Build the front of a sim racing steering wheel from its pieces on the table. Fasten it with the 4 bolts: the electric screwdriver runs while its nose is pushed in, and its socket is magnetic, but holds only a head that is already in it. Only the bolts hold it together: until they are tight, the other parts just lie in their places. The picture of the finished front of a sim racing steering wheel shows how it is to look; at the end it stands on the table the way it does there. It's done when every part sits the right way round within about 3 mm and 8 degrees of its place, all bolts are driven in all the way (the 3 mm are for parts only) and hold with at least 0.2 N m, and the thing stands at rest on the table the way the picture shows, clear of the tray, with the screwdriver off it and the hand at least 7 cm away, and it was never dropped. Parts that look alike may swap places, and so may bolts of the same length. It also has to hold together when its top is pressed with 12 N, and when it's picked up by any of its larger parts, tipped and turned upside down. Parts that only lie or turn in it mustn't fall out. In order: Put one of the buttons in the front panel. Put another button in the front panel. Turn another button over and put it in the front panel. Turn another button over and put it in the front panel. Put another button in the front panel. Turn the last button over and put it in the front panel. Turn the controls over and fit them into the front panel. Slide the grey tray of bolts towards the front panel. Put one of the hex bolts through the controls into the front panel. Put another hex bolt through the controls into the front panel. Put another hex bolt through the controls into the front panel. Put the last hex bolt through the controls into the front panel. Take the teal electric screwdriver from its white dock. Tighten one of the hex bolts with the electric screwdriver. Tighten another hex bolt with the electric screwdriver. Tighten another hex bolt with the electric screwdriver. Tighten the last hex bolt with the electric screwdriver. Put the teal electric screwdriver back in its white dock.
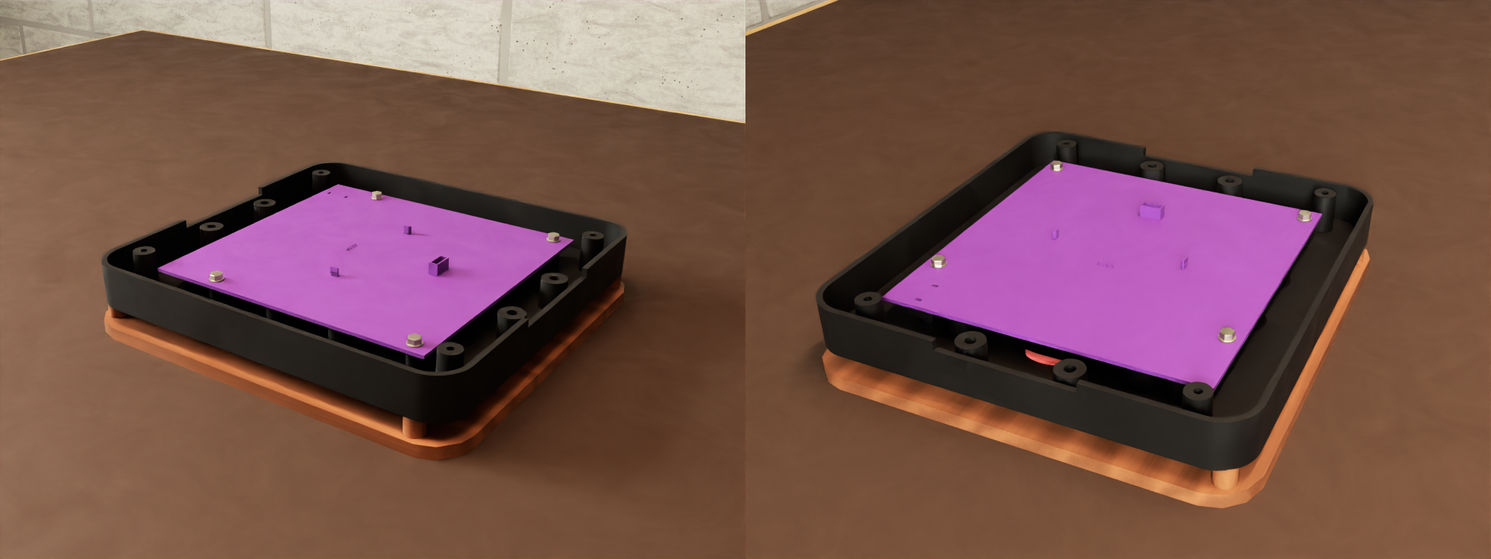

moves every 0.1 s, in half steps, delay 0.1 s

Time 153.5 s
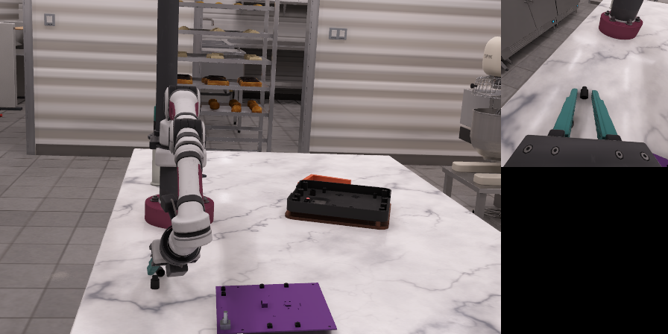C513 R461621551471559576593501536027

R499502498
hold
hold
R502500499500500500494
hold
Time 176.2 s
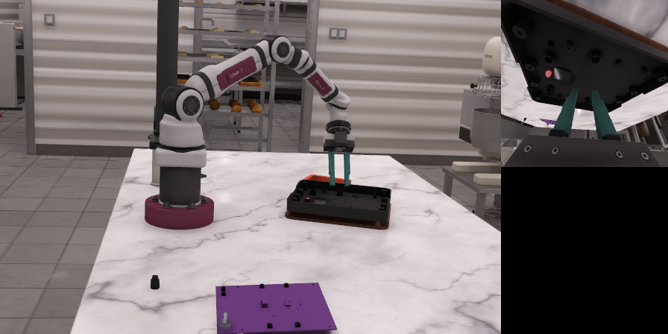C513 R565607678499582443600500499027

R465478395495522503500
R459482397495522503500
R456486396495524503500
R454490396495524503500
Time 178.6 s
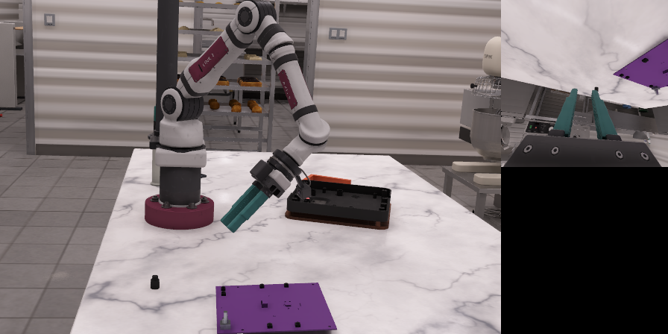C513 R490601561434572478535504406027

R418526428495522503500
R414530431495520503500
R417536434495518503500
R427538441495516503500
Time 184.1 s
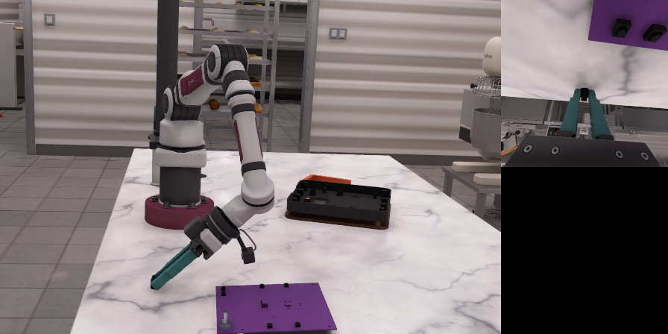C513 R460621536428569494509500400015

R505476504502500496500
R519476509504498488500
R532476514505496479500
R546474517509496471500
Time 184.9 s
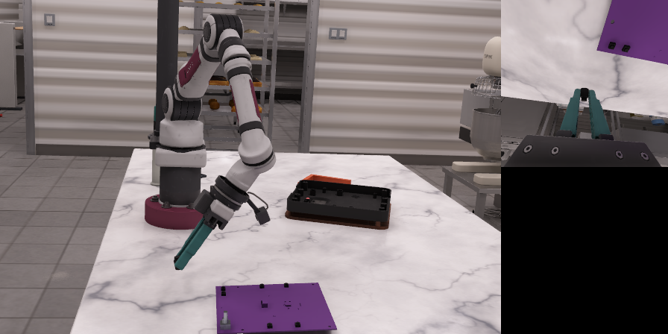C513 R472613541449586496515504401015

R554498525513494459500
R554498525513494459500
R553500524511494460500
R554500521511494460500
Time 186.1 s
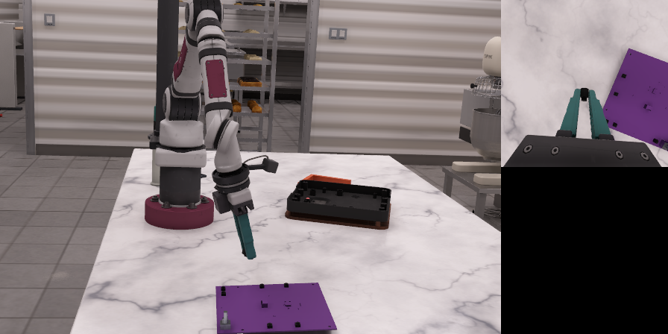C513 R506612555528595517534507406015

R553504524510492459500
R553510524510494459500
R549514521511496463500
R542518517510496469500
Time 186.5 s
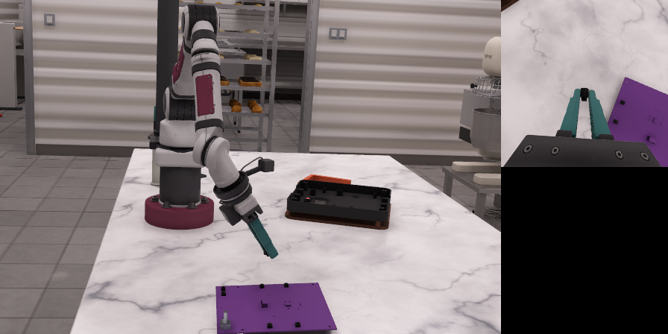C513 R517613560551582526540503409015

R528520512506496477500
R515520507502498486500
R507516503
R503508500
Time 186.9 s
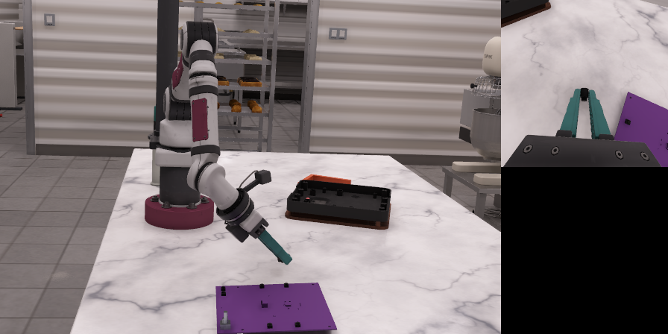C513 R523617563563571531543501410015

hold
hold
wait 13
R500502500
R500510500
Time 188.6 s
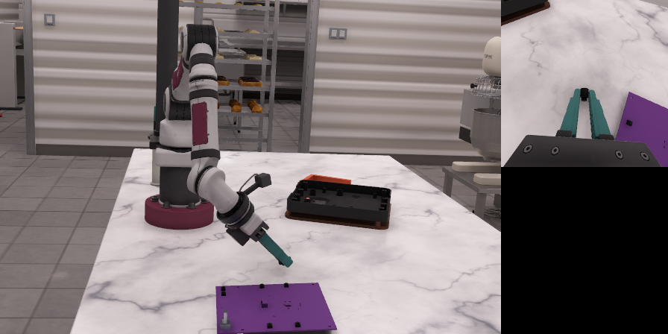C513 R523618563564571531543500410015

R500516500
R500516500
R500514500500500500515
R500508500500500500510
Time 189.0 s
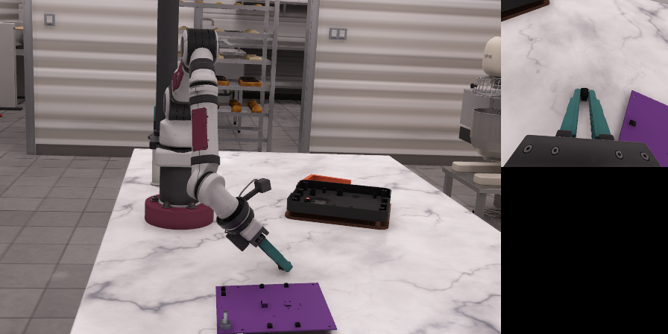C513 R523621563564571531543501410015

hold
hold
R500500500500500503500
R500502500495500511500
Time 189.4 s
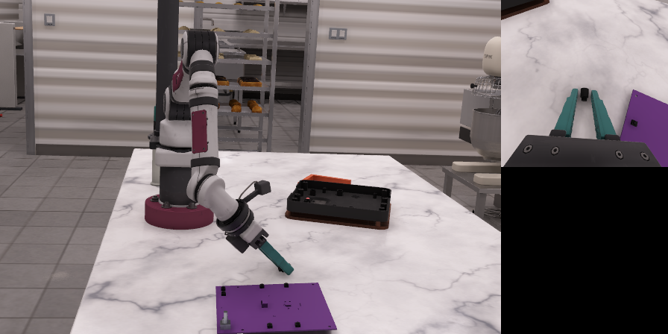C513 R523622563564571531543501410025

R500502500491500521500
R501502502486500529500
R501502502486500532500
R501502502484500533500
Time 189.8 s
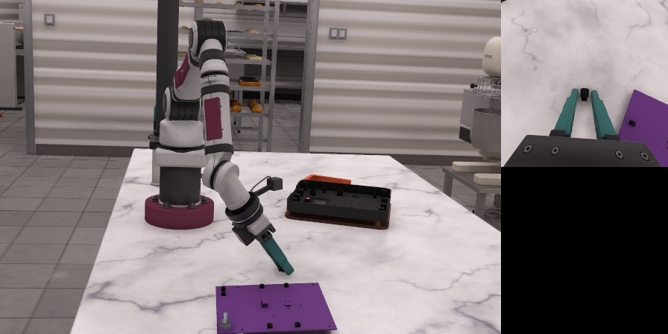C513 R523622563551582525543501410025

R500500500484500533500
R502500499484498533500
R500500500485498530500
R500500500487500526500
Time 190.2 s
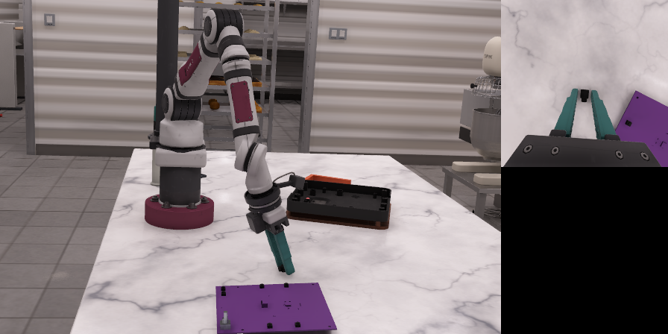C513 R524622563530594515543501410025

R500500500488500525500
R502500499488500525500
R501502502488500525500
R501502502487500526500
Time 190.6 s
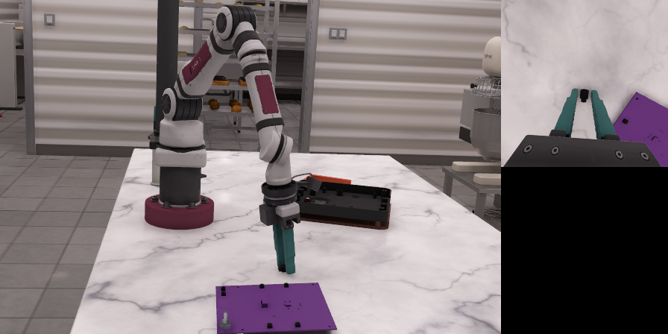C513 R524622563512599507543501410025

R500500500485500528500
R500500500485500530500
R500502500486500532500
R500500500484500533500
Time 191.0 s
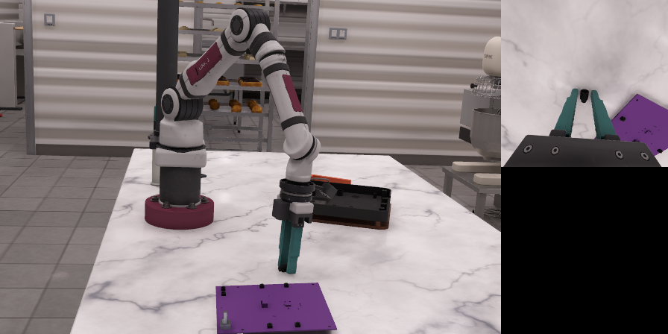C513 R524622563491600497543501410025

R500500500484500533500
R502500499485500530500
R500500500487500524485
R500500500492500513500
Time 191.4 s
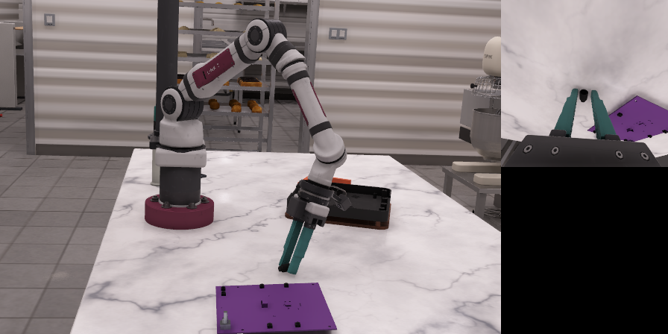C513 R524622563469594486543501410025

hold
hold
hold
R500500500500500500494
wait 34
R500492500
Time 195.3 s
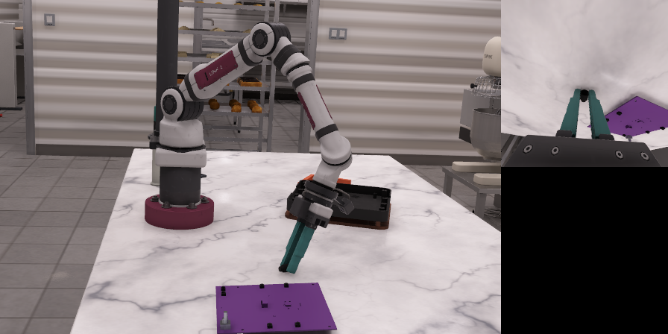C513 R524622563466593484543500410016

R500480500
R504470509503498498500
R512462524508496494500
R521450544513494491500
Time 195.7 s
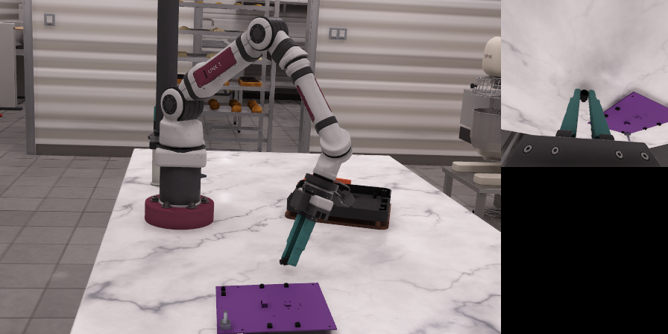C513 R524618564467593485544501410016

R528438561518490487500
R533440575524488486500
R536446582527486483500
R538460586528484480500
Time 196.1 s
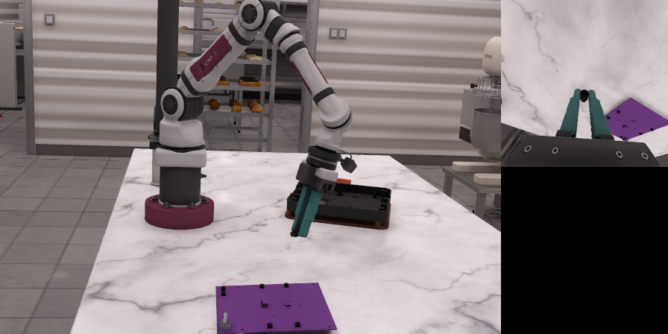C513 R531606577477597495551507414016

R538474588529484479500
R537488587532484480500
R537496584531484478500
R537500584531484478500
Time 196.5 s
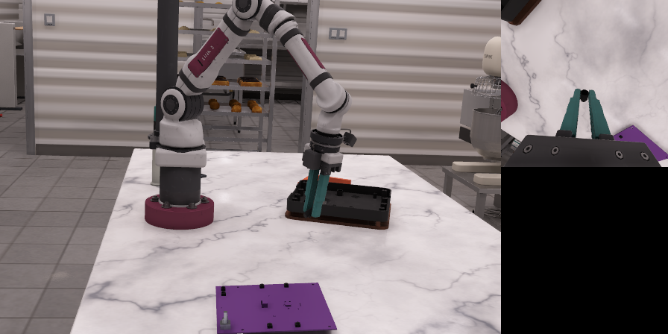C513 R538601595491599512562515423015

R536500582531484478500
R536498582531484478500
R539496583528484478500
R542498583528484478500
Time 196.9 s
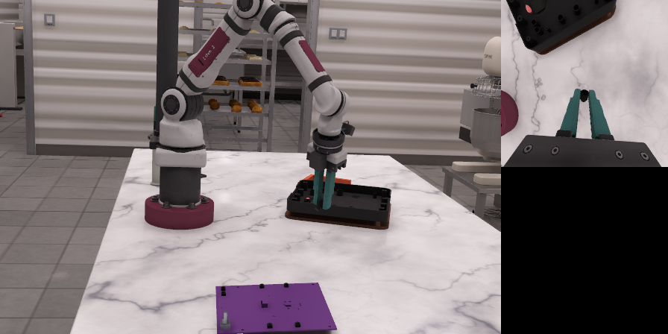C513 R546601612503595531573519435015

R543500582531484478500
R547500587531484478500
R548500593530484476500
R549500598530484476500
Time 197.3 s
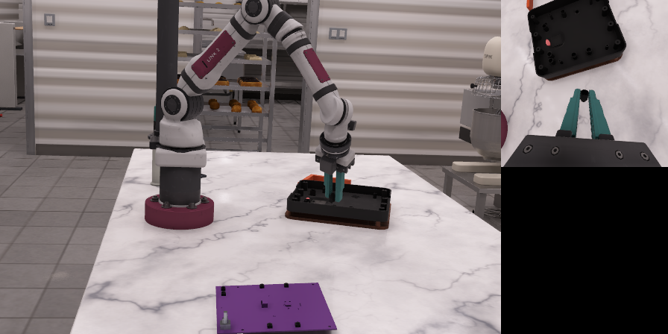C513 R555601630511586550583520448015

R547500599532484475500
R547500599530484476500
R548498603529486479500
R544502604528486480500
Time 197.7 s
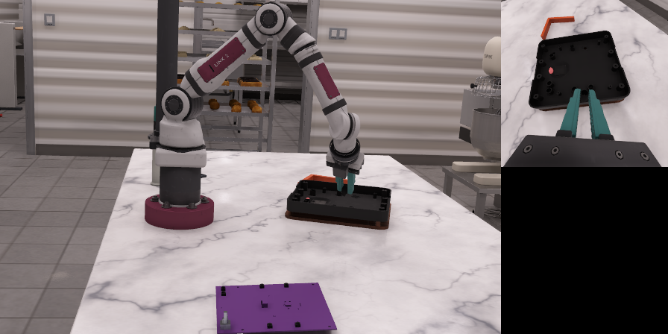C513 R565601650516572568591515462015

R541506603527486479500
R538514603527488479500
R535520602525488480500
R531524600525488483500
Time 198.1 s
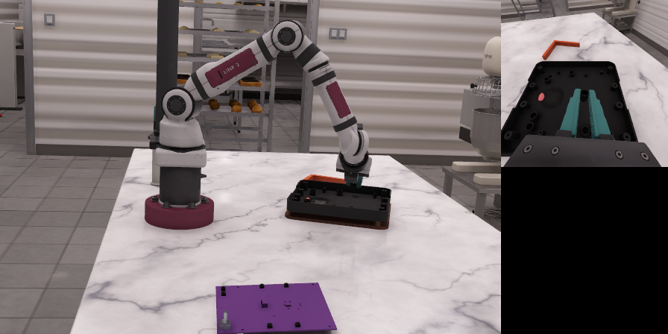C513 R574603672517555581596508474015

R528526595521490485500
R522528583517492486500
R516530567515494487500
R509528545
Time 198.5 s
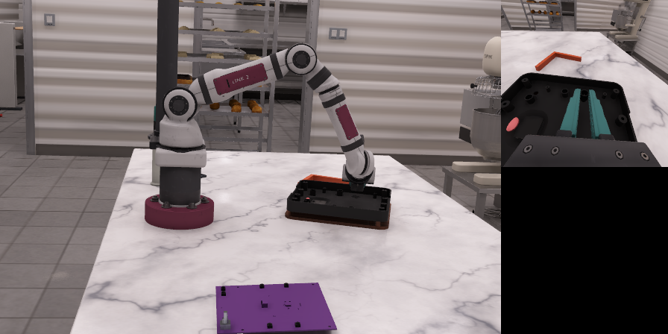C513 R579608690515542589599501483015

R503522522505500497500
R500514507
hold
hold
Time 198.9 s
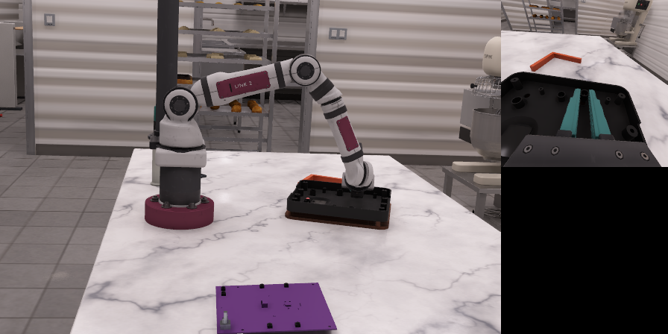C513 R580612695516539591599499484016

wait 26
R500504500498500501500
R500510500494500502500
R500510500
R500506500
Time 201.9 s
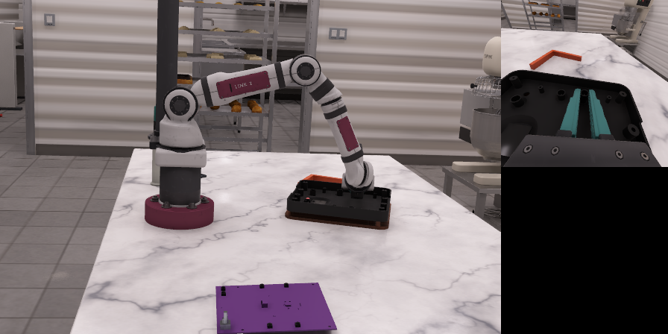C513 R580613695515541590599499484015

R498506501
hold
R500504500
R500504500
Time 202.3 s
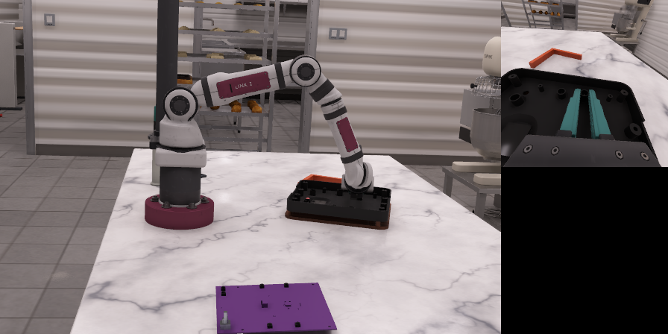C513 R580614695515541590599499484016

R500504500
R500504500
hold
hold
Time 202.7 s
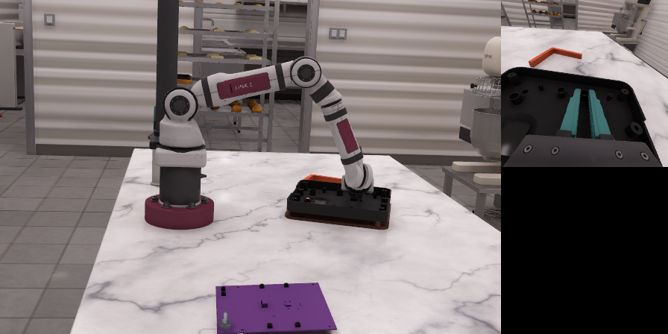C513 R580615695515541590599499484015

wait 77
R500500500500500500514
R500500500500500500507
hold
hold
R500494500
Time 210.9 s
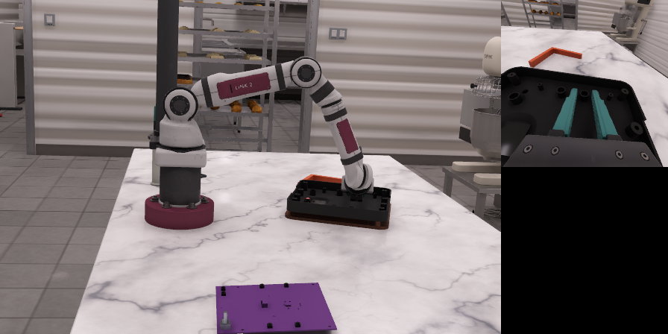C513 R580615695515541590599499484029

R499480498
R497472485498502501500
R493474466497504502500
R486474442496508505504
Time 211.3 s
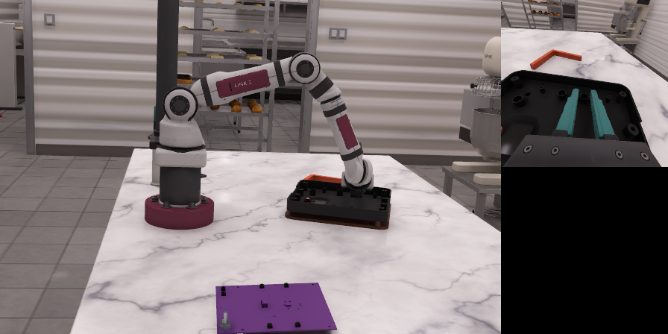C513 R579612694516542589599499483022

R475468420496512508500
R469466407492514510500
R468470403492514510500
R469474400491516511500
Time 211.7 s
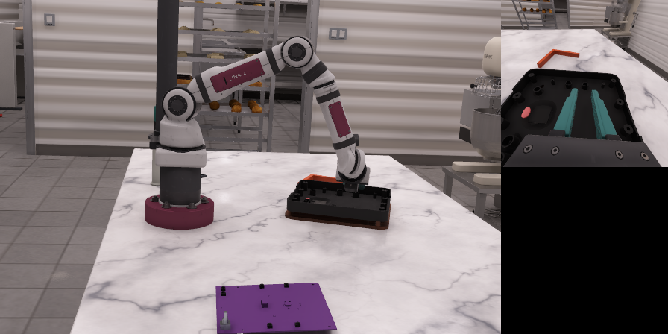C513 R575606678521546586597503474026

R466478397491518511500
R464484396489518512500
R461492396489518512500
R458496395488520514500
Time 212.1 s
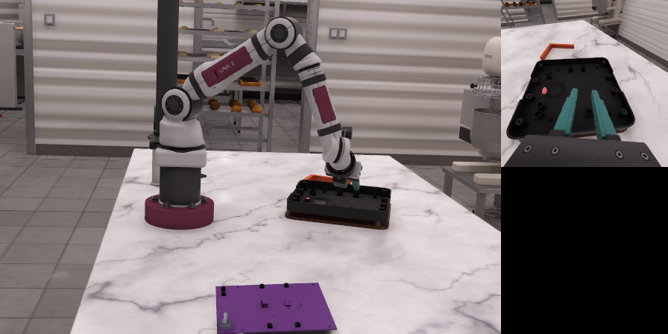C513 R568601657529553580592508461026

R456498396489522515500
R456500396487524516500
R455502397487524516500
R455504397486524515500
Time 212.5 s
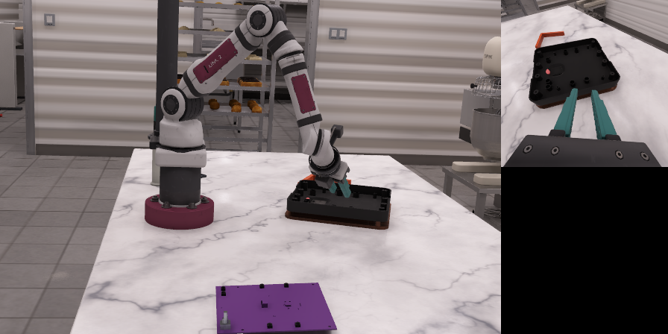C513 R559600635536562570583513446026

R456506392484526516500
R458504388484526519500
R459502387484528519500
R461502386485528518500
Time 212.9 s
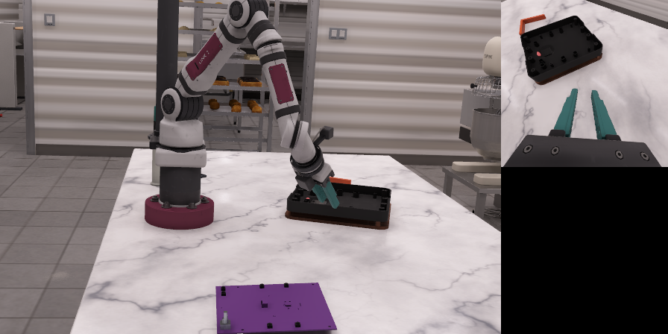C513 R549601613540572556570516430026

R461502386485528518500
R464498383485528518500
R466496382484526516500
R468498385484524516500
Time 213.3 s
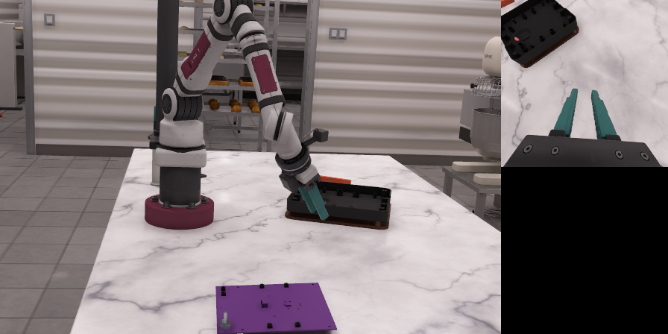C513 R541601590541581541553516417026

R467500391486524515500
R466504392486524515500
R464506390486522515500
R461510388488522514500
